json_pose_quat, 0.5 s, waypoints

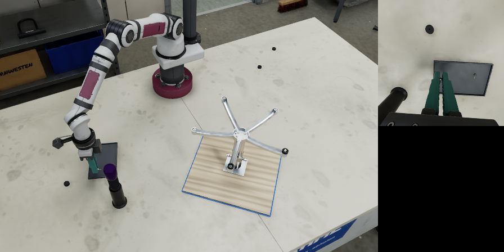R 302 -418 35, 1 1 -100, -93 36 -1, 5. Camera 1041 -421 1014, -59 28 -75, 43 90 0
{"arm": {"position": [0.302, -0.418, 0.035], "rotation": [0.006, -0.564, 0.826, -0.001], "gripper": 0.005}}

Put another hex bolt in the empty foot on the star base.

{"arm": {"position": [0.358, -0.363, 0.119], "rotation": [0.094, -0.320, 0.941, 0.050], "gripper": 0.000}}
